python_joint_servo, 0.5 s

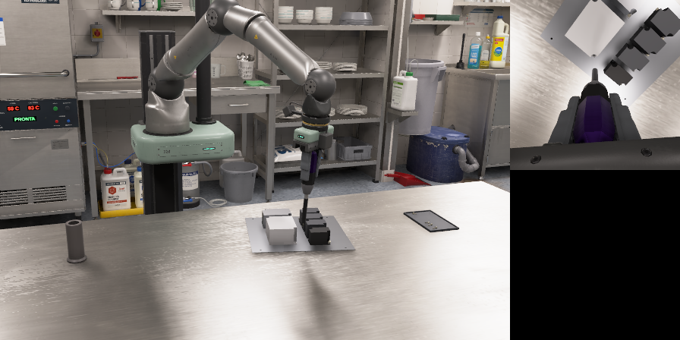R joints -21 51 6 71 -6 63 -4, 613 257 211, -6 -4 -100, -53 85 0, 31. Torso joints 583. Base. Camera 1755 -285 595, -90 31 -29, 32 95 2
arm.servo_j([-0.361, 0.883, 0.110, 1.232, -0.099, 1.108, -0.065])
arm.gripper.move(0.031)
torso.move(0.583)
base.move(0.000, 0.000, 0.000)

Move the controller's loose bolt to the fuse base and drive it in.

arm.servo_j([-0.380, 0.747, 0.118, 1.495, -0.096, 0.861, -0.021])
arm.gripper.move(0.021)
